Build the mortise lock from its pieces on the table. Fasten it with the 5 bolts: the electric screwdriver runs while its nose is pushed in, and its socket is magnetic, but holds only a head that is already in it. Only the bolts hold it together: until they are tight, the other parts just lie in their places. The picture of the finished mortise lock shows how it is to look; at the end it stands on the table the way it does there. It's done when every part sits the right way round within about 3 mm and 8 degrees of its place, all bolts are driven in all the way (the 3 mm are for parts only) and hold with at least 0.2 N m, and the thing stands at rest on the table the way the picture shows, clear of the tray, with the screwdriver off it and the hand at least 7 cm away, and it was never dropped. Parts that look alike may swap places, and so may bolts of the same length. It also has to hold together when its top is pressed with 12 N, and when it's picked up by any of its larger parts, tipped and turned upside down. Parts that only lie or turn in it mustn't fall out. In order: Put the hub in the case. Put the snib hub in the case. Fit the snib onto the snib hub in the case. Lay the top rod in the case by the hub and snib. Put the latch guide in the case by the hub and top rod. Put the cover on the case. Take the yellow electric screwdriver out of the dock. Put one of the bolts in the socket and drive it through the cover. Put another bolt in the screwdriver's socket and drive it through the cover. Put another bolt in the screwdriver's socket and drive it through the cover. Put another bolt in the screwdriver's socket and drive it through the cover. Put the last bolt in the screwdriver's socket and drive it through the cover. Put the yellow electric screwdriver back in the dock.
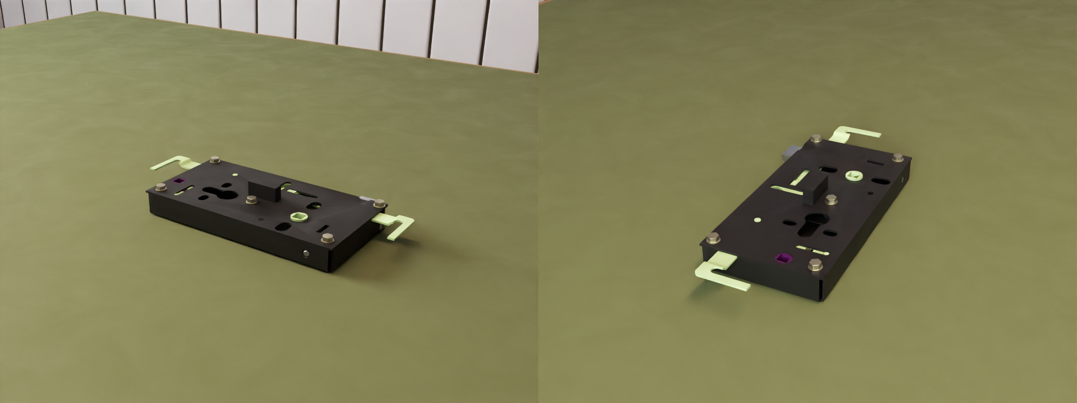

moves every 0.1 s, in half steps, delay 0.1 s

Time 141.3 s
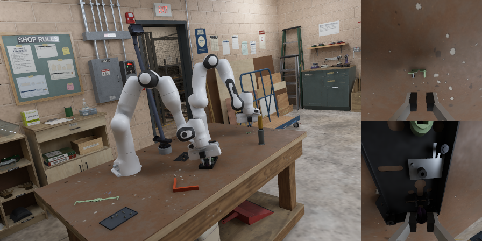C512 R520656625513598483593482467015e450518652 L625647777499600500600501493014e559504781

R500504500
R500504500
R500504500
R499504498
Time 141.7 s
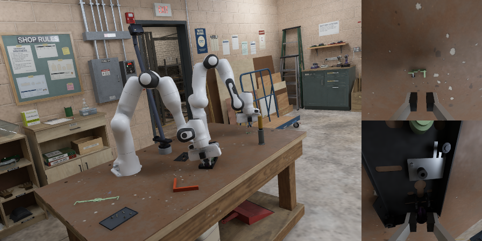C512 R520657625513598483593482467015e451519652 L625647777499600500600501493014e559504781

R499504498501500502500
R497502500502500503500
R498500501502500506500
R497500502502500506500
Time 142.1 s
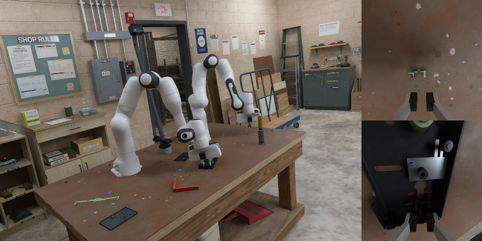C512 R520657625512598484593483467015e451519651 L625647777499600500600501493014e559504781

hold
R496502501
R496502501500500497500
R496502501498500494500 Le500500507
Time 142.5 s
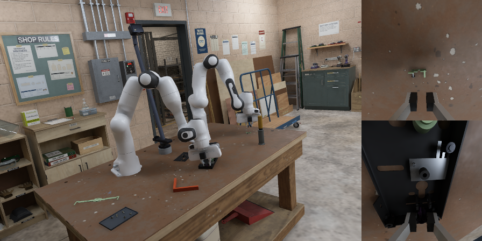C512 R520657625510598484593485467015e450519651 L625647777499600500600501493014e559504781

R497502500497500492500
R498502501496498491500
R498502501497500492500
R498502501498500494500
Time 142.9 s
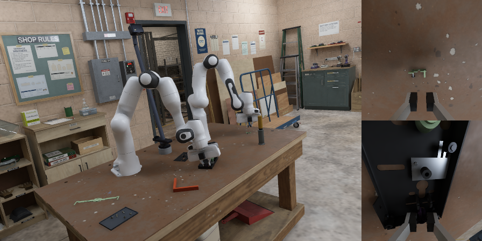C512 R519657625516597483593479468015e451519653 L625647777499600500600501493014e559504782

hold
hold
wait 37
R500500500500500500514
R500500500500500500509
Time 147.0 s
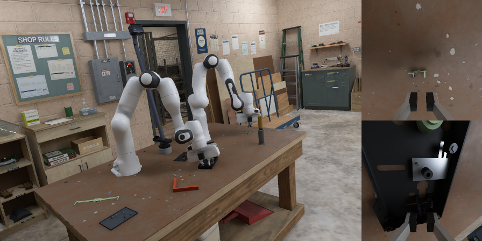C512 R519658625518597482592477468015e451519654 L625647777499600500600501493014e559504782

hold
hold
R500500500
hold
hold
